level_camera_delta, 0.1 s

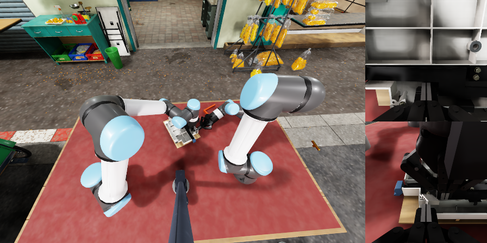R 132 795 480, -77 48 -42, -47 0 88, 0. L 67 813 480, 0 100 0, -47 0 88, 0. Camera 852, 0 83 56, 100 0 0

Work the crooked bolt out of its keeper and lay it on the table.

R499497500500500502500 L500520500500500500500
